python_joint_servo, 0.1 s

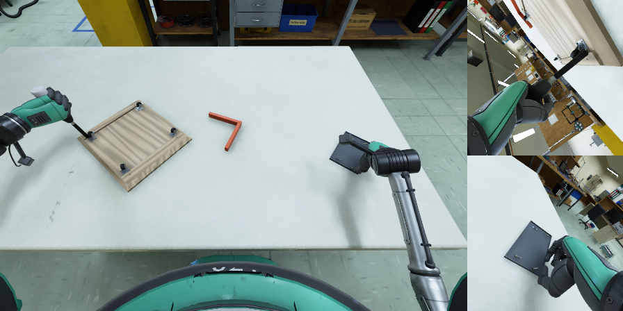R joints -9 18 10 115 -5 -70 39, 424 -394 26, 6 -5 -100, 78 -63 8, 2, tips 18 35 106, 18 59 108, 6 43 74, -10 40 66, -22 39 59. L joints 11 58 -9 67 -25 36 -14, 590 529 154, 96 27 -9, -26 96 12, 0, tips 35 -64 102, 20 -38 67, 5 -36 67, -9 -33 63, -22 -31 60. Torso joints 281. Base. Head 0 52. Camera 111 0 563, 55 0 -84, 0 -100 0
right.servo_j([-0.159, 0.306, 0.178, 2.009, -0.093, -1.215, 0.686])
right.gripper.move(0.002)
right.move_thumb(0.018, 0.035, 0.106)
right.move_index(0.018, 0.059, 0.108)
right.move_middle(0.006, 0.043, 0.074)
right.move_ring(-0.010, 0.040, 0.066)
right.move_little(-0.022, 0.039, 0.059)
left.servo_j([0.186, 1.016, -0.152, 1.175, -0.432, 0.629, -0.239])
left.gripper.move(0.000)
left.move_thumb(0.035, -0.064, 0.102)
left.move_index(0.020, -0.038, 0.067)
left.move_middle(0.005, -0.036, 0.067)
left.move_ring(-0.009, -0.033, 0.063)
left.move_little(-0.022, -0.031, 0.060)
torso.move(0.281)
base.move(0.000, 0.000, 0.000)
head.move(0.001, 0.908)

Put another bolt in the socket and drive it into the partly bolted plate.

right.servo_j([-0.157, 0.306, 0.176, 2.008, -0.094, -1.216, 0.686])
right.move_index(0.018, 0.060, 0.108)
right.move_middle(0.006, 0.044, 0.073)
right.move_ring(-0.010, 0.040, 0.067)
right.move_little(-0.021, 0.039, 0.059)
left.servo_j([0.198, 1.003, -0.163, 1.154, -0.438, 0.639, -0.245])
left.move_thumb(0.035, -0.066, 0.102)
left.move_index(0.021, -0.045, 0.056)
left.move_middle(0.005, -0.045, 0.061)
left.move_ring(-0.010, -0.042, 0.056)
left.move_little(-0.023, -0.042, 0.048)
head.move(0.003, 0.908)
